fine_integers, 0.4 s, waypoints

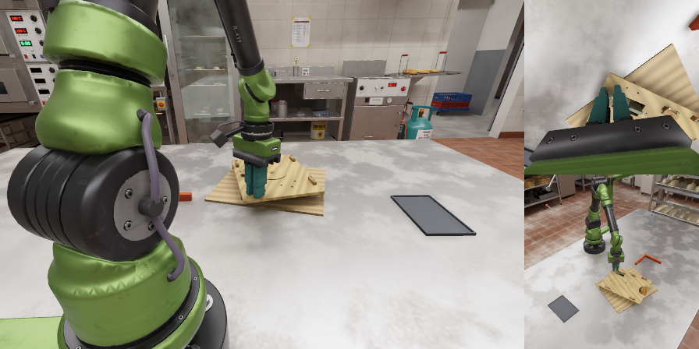R 307 -120 50, -4 4 -100, 69 72 1, 12. Camera -174 -122 314, 90 -2 -43, -3 -100 -1
30655,-11972,4952,-11482,-28728,-384,1194

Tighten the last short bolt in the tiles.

30593,-12210,4940,-7087,-30086,-275,1194
